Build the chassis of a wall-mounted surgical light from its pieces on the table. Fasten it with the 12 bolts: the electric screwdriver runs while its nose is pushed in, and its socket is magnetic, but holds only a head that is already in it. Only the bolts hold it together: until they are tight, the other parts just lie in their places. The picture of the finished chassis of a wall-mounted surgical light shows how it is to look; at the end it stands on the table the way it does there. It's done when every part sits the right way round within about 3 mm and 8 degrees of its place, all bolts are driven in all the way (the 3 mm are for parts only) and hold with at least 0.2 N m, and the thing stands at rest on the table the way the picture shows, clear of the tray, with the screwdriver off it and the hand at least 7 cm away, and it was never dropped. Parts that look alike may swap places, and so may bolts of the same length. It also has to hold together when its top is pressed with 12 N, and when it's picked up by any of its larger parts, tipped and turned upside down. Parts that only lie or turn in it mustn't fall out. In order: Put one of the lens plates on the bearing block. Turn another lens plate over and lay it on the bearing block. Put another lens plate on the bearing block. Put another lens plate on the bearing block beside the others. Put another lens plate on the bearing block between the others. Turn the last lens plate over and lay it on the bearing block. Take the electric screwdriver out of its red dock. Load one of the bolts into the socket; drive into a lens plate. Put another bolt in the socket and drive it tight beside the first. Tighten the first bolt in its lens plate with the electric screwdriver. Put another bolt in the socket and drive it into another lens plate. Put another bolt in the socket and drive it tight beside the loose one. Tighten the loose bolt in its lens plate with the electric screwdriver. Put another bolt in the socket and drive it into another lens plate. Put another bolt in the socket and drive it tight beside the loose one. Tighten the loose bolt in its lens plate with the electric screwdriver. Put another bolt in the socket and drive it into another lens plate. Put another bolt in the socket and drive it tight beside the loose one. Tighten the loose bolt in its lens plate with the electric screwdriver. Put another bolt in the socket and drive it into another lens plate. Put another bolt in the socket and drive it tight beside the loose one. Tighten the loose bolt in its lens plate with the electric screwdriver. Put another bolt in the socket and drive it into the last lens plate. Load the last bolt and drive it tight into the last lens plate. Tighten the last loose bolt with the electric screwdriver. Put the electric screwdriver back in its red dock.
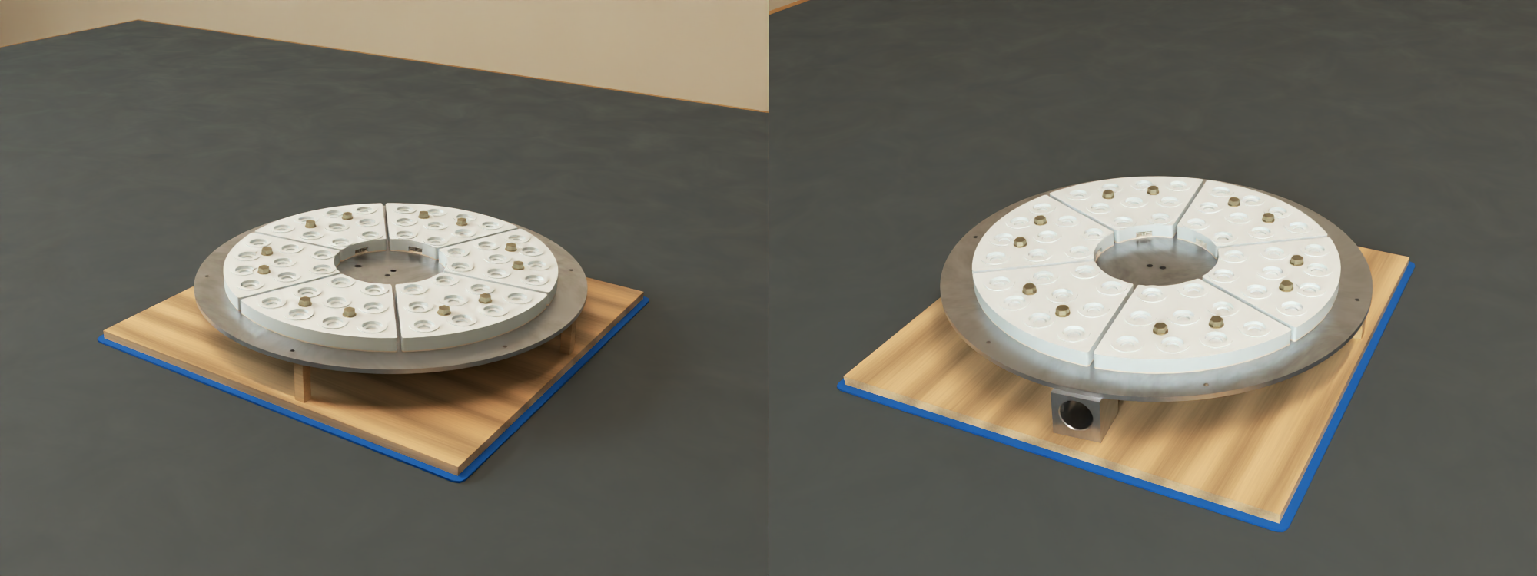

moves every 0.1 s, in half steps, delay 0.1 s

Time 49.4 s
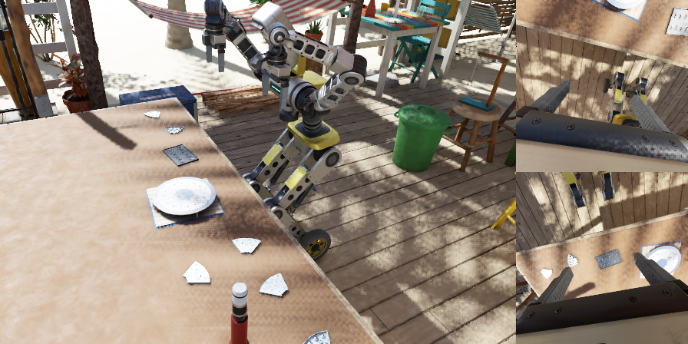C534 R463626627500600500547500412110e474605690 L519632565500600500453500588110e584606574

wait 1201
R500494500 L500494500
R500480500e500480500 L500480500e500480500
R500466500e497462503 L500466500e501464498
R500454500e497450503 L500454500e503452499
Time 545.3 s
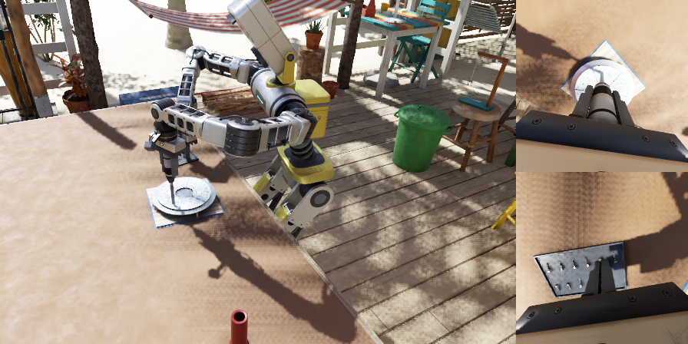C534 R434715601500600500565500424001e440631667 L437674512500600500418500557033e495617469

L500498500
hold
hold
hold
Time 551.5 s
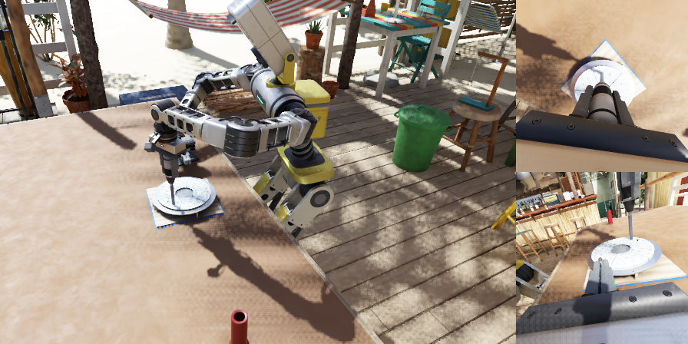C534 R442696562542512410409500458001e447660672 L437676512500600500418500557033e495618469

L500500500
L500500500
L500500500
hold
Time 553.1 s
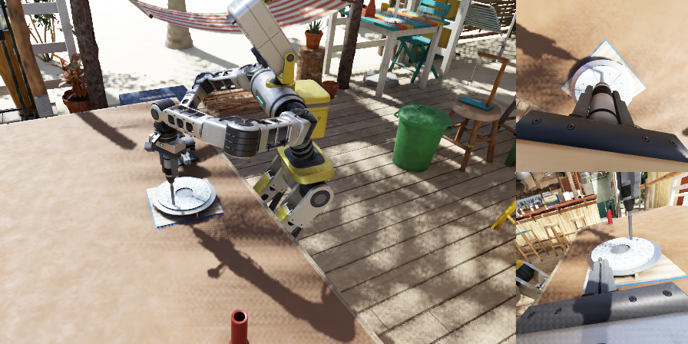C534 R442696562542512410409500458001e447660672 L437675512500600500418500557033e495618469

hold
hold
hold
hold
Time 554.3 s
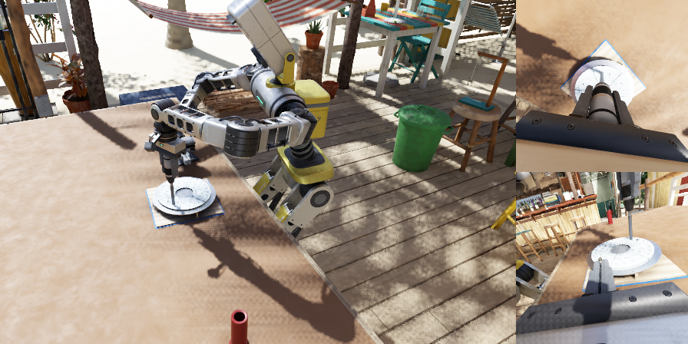C534 R442696562542512410409500458001e447660672 L437675512500600500418500557033e495618469

hold
hold
hold
hold
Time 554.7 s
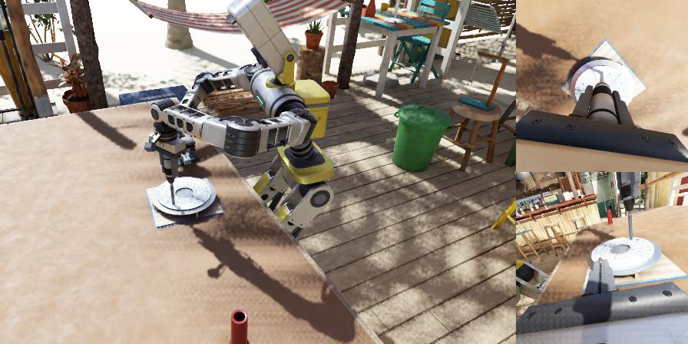C534 R442696562542512410409500458001e447660672 L437675512500600500418500557033e495618469

hold
hold
hold
hold
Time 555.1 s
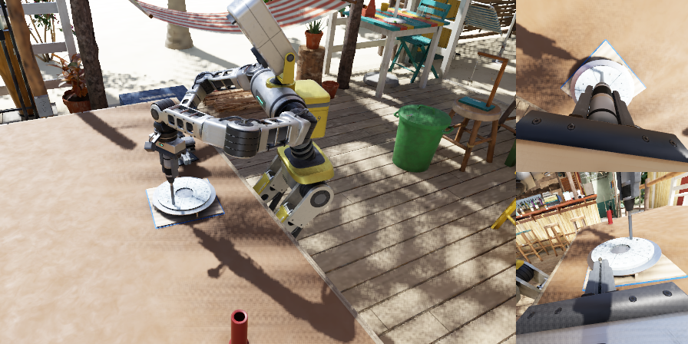C534 R442696562542512410409500458001e447660672 L437675512500600500418500557033e495618469

hold
hold
hold
hold
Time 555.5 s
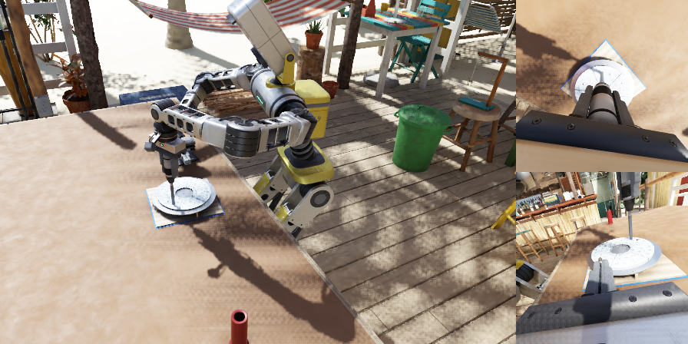C534 R442696562542512410409500458001e447660672 L437675512500600500418500557033e495618469

hold
hold
hold
hold
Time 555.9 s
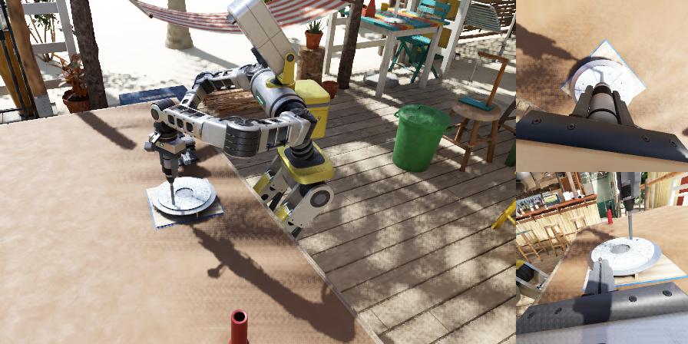C534 R442696562542512410409500458001e447660672 L437675512500600500418500557033e495618469

hold
hold
hold
hold
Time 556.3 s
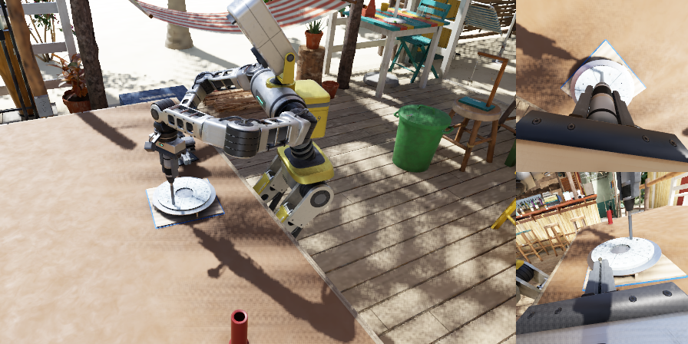C534 R442696562542512410409500458001e447660672 L437675512500600500418500557033e495618469

L500498500
L500496500
L499490502
L497482503
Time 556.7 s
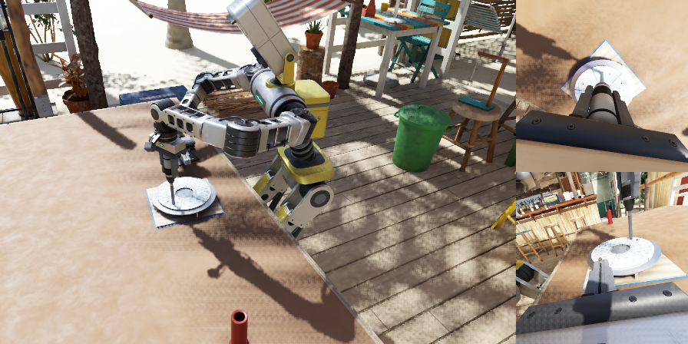C534 R442696562542512410409500458001e447660672 L437675512500600500418500557033e495618469

L491480507
R500500500 L483488511
L478496513
L480498512
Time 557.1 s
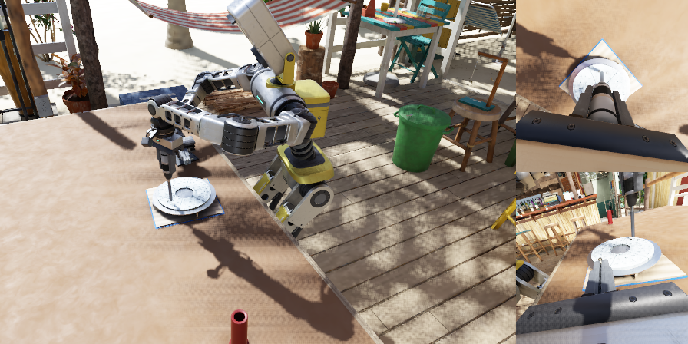C534 R442696562542512410409500458001e447660672 L434672515500600500418500557033e492616472

L486500508
L492502505
L497502503
L499504502
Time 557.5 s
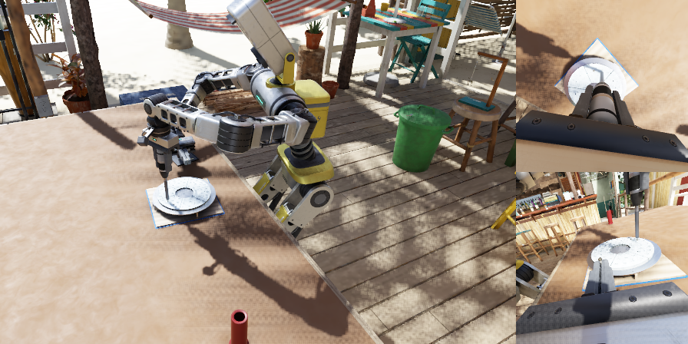C534 R442696562542512410409500458001e447660672 L432673516500600500418500557033e490617473

L500504500
L500504500
hold
L502502501
